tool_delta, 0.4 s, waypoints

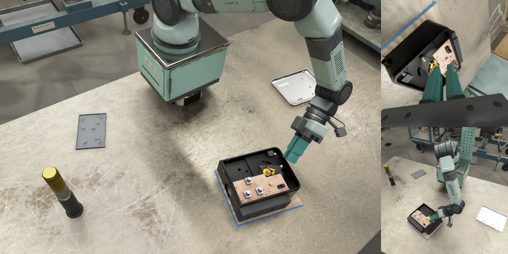R 350 697 434, -42 70 -58, 9 -61 -79, 12. Camera 829, 6 80 60, 100 -8 0

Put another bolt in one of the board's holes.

R500500503506524431500
